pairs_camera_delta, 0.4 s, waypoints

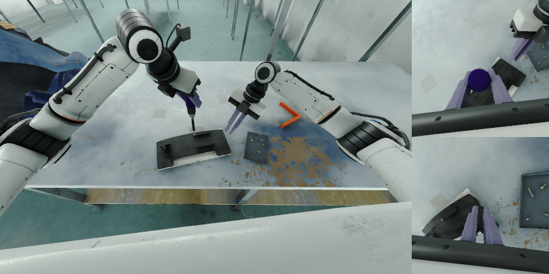R 104 -32 601, -33 64 69, 79 59 -16, 12. L -47 -126 483, 26 18 95, 85 42 -31, 37. Base. Head -6 54. Camera 526, 0 -59 -81

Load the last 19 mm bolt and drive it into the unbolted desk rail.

R: position x=+62 y=+5 z=+0 rotation rx=+16.7 ry=-5.0 rz=-26.1 | L: position x=+0 y=+0 z=-1 rotation rx=-0.1 ry=+0.1 rz=-0.3 grip=-36 | base forward=+0 left=+0 turn_left=+0.0
